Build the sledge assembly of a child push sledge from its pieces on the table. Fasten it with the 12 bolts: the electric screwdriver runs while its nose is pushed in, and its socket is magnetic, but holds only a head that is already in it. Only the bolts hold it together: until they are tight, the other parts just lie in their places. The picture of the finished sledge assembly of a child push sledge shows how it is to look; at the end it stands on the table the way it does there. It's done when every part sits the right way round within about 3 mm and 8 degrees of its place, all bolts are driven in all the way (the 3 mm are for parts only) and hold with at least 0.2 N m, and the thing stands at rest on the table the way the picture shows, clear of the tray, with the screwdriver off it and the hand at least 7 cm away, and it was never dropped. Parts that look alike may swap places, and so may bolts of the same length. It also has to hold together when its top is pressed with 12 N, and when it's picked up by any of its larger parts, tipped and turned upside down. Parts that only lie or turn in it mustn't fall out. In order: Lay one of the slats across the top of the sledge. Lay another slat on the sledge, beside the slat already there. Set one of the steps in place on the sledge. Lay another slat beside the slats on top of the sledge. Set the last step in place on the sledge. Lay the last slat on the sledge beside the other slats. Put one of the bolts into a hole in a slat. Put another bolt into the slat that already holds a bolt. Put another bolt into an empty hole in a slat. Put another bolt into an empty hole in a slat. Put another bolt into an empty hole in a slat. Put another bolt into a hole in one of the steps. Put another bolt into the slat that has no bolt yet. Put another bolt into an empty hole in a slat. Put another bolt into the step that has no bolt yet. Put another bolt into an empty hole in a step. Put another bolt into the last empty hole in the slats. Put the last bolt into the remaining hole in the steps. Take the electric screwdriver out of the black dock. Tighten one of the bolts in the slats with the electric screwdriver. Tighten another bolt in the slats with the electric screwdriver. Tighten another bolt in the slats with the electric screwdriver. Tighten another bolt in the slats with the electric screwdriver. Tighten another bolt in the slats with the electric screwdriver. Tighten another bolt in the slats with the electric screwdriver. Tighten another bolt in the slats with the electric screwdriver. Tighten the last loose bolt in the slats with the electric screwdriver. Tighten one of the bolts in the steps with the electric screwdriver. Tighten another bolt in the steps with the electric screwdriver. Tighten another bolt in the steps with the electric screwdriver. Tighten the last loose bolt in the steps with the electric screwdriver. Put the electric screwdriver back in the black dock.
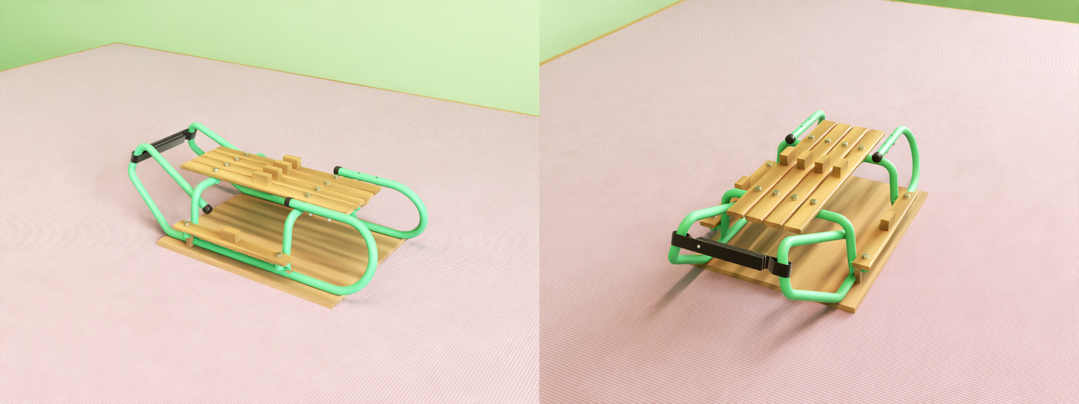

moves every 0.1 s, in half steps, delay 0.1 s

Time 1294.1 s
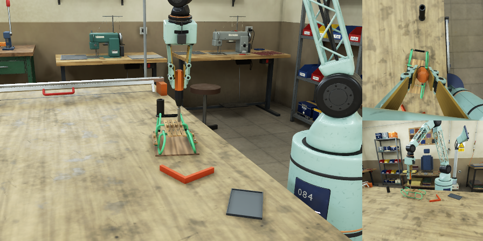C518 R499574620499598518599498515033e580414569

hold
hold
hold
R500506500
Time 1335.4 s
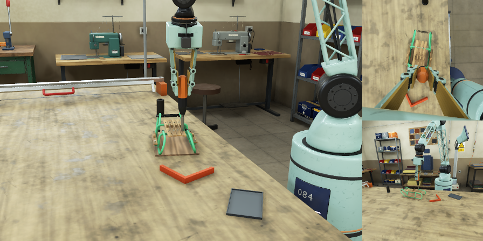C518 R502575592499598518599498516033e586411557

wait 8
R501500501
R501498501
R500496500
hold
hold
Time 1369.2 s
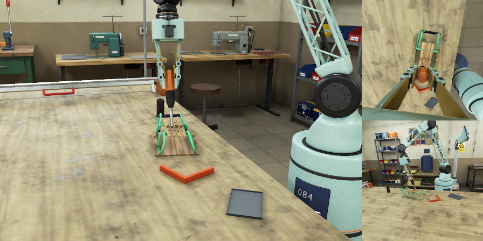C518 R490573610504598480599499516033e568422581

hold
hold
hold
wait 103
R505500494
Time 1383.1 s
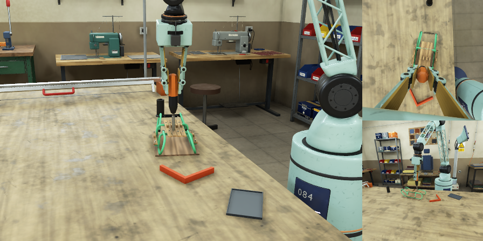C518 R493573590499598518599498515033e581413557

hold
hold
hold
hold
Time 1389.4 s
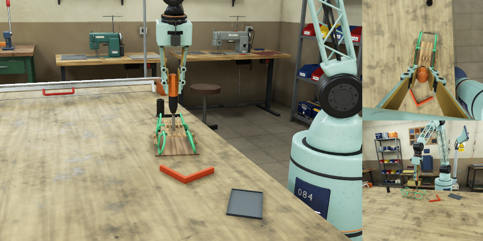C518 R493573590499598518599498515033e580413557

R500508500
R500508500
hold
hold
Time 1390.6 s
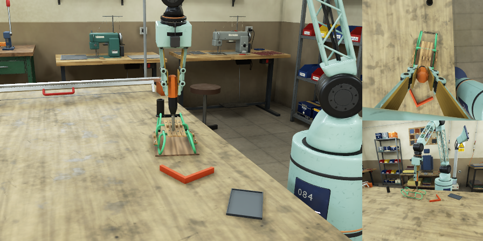C518 R493574590499598518599498515033e580413557

hold
hold
hold
R500506500
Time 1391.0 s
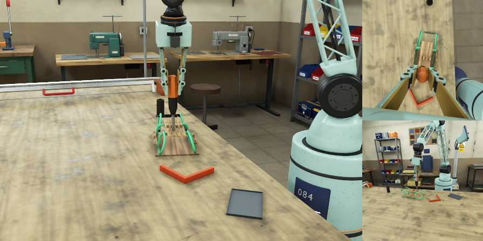C518 R493574590499598518599498515033e579413557

hold
hold
hold
hold
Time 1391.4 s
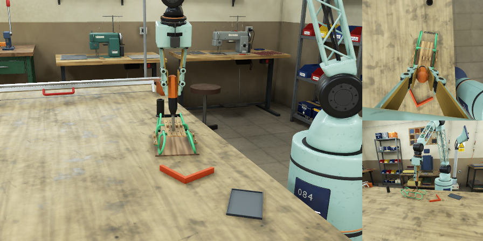C518 R493575590499598518599498515033e579413557

hold
hold
hold
hold
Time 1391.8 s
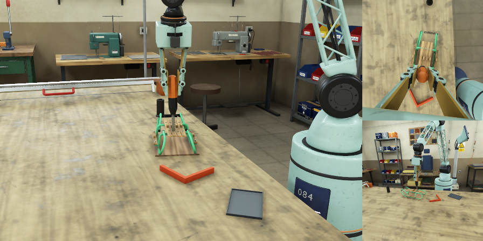C518 R493575590499598518599498515033e579413557

R500506500
hold
hold
hold
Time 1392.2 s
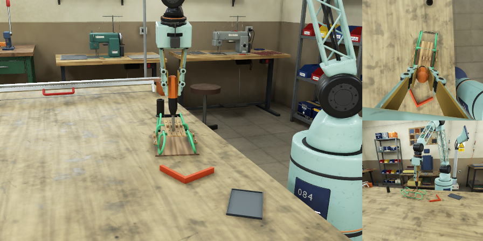C518 R493575590499598518599498515033e579413557

hold
hold
hold
hold
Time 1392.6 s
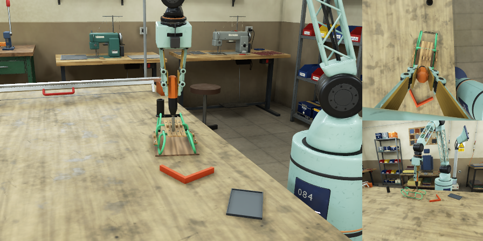C518 R493575590499598518599498515033e579413557

hold
R500506500
hold
hold
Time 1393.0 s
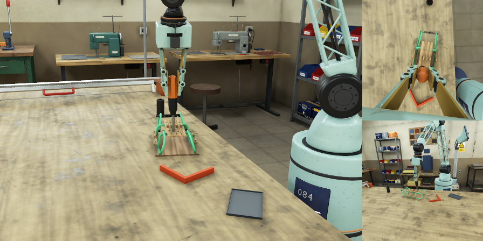C518 R493575590499598518599498515033e579413557

hold
hold
hold
hold
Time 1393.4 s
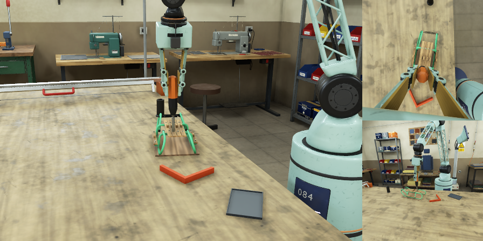C518 R493575590499598518599498515033e579413557

hold
hold
hold
hold
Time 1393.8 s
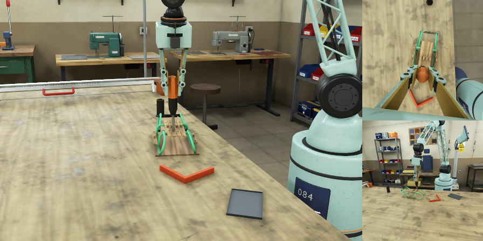C518 R493575590499598518599498515033e579413557

hold
hold
hold
hold
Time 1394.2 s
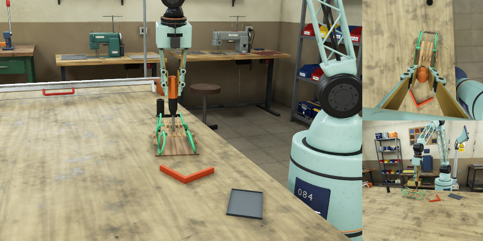C518 R493575590499598518599498515033e579413557

hold
R500500500
R500498500
R500498500
R500498500
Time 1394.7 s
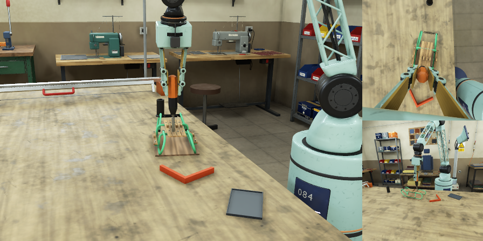C518 R493575590499598518599498515033e580413557

hold
hold
hold
hold
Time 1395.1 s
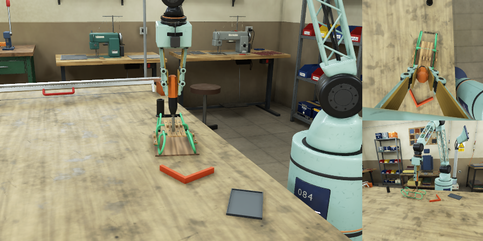C518 R493574590499598518599498515033e580413557

hold
hold
hold
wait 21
R500500503
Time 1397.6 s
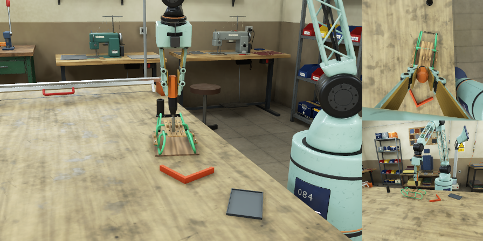C518 R493574590499598518599498515033e580413557

R499500510497500500500
R498502517493500499500
R496502523490500499500
R496504523490500499500
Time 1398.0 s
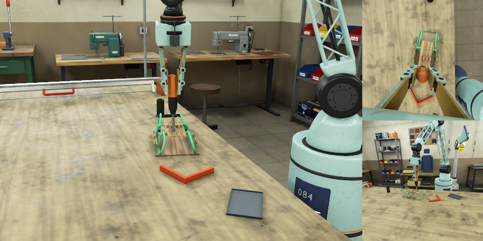C518 R493575593500600510599498515033e578414561

R497504524492500500500
R499504526493500499500
R499506526493500499500
R497506527493500499500
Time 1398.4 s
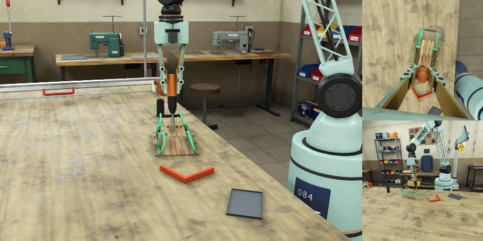C518 R492575598502600497599499516033e574416568

R497506524493502499500
R497506524494502500500
R498510523493500499500
R499508526493500499500
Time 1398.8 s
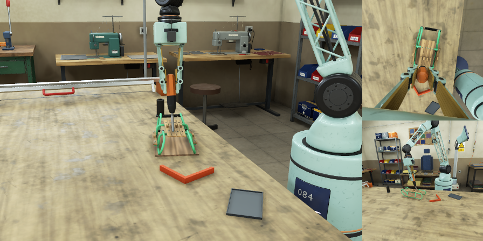C518 R491576602503599487599499515033e571419574

R497508524493500499500
R500508521493500499500
R498508520493500499500
R499508516493500499500
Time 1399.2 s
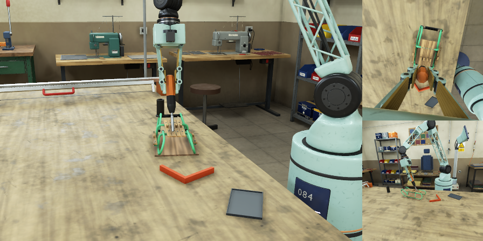C518 R491578608504597475599500515033e565423584

R498506511496500499500
R500504506497500500500
R501500501500500500500
R501496499
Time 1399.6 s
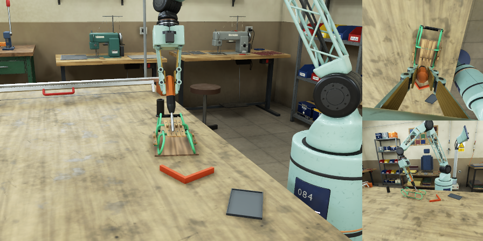C518 R490579610504596471599500515033e563425588

R501492499
R497486500
R492474500503500500500
R484472499506500500500
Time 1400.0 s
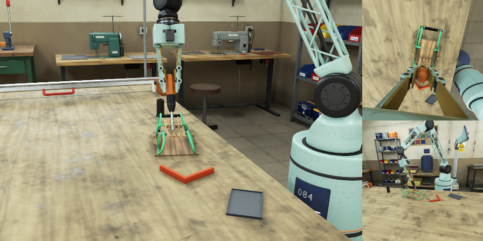C518 R490577609504596473599500516033e564424586

R479478497509500502500
R477490496509500502500
R484494497506500503500
R492496500
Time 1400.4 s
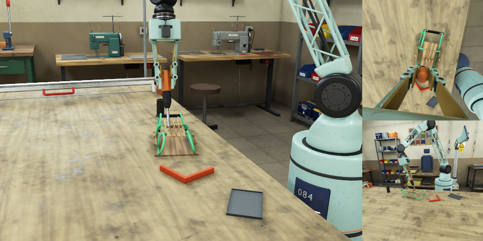C518 R485574609504598480599499516033e565423582

hold
R500496500500500500500
hold
hold
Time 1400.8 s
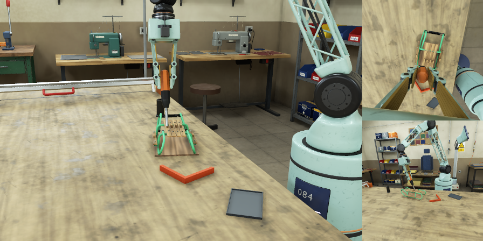C518 R485573609503598480599500516033e565422582

hold
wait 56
R500500497
R505504491
R509506484
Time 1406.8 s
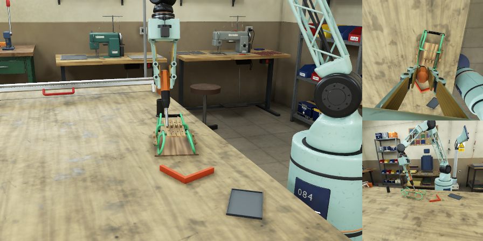C518 R485574608503598480599500516033e565422581

R508504485
R504504493
R503504497
R501504499
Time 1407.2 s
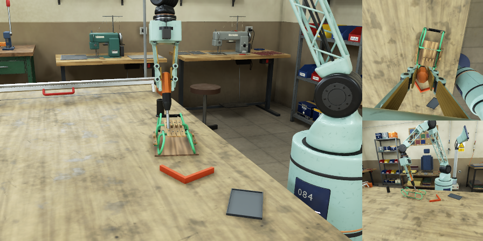C518 R487575606503598480599500516033e566422580

hold
R499500499
R498498496
R498498496
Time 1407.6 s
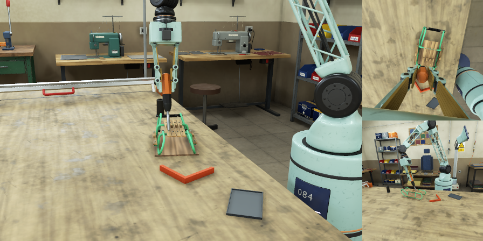C518 R487576605504598480599500516033e565422580

R498498496
R500498494
R499496489503502503500
R502492483507502504500
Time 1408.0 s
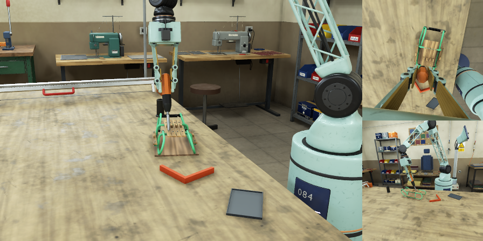C518 R487576604504598481599499516033e566422579

R502492477510500504500
R503492476513500504500
R501492474513500504500
R501492474513500504500
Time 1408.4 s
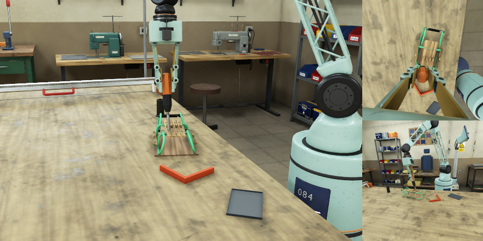C518 R487574600502600493599499515033e571418570

R501494474511500502500
R501496474511500502500
R504496474511500502500
R503496476511500502500
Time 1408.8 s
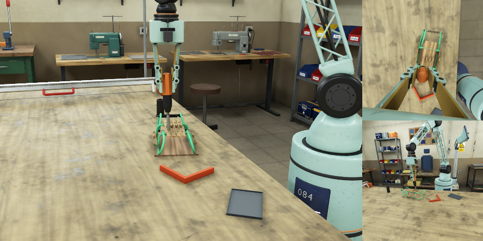C518 R488574594500600506599499516033e575415563

R503496476511500499500
R500498479511500499500
R501498484508500500500
R501498493506500500500
